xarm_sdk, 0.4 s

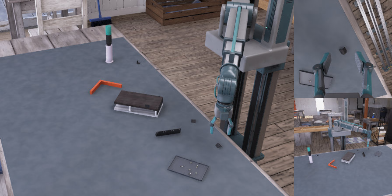R 422 441 73, -1 0 -100, -86 51 0, 60. Base. Camera 1324 1510 1097, -38 -75 -54, -90 44 2
arm.set_servo_cartesian([422.1, 441.3, 73.1, 179.8, -0.3, -120.5])
arm.set_gripper_position(533)
base.move(0.0, 0.0, 0.0)

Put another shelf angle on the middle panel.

arm.set_servo_cartesian([417.7, 452.5, 72.1, 179.7, 0.5, -120.3])
arm.set_gripper_position(551)
